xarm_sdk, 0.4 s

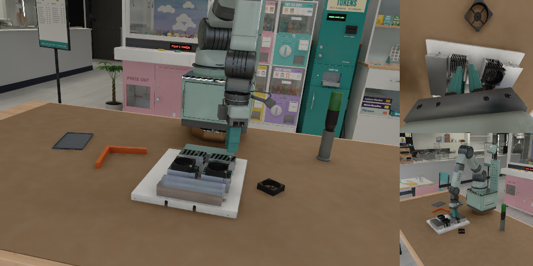R 376 94 106, 0 0 -100, 95 31 0, 15. Camera 1210 152 428, -93 -17 -33, -20 98 7
arm.set_servo_cartesian([375.6, 94.3, 105.7, -179.9, 0.0, 107.8])
arm.set_gripper_position(140)

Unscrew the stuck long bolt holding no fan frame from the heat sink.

arm.set_servo_cartesian([376.1, 94.1, 98.9, -179.9, -0.1, 107.9])
arm.set_gripper_position(136)
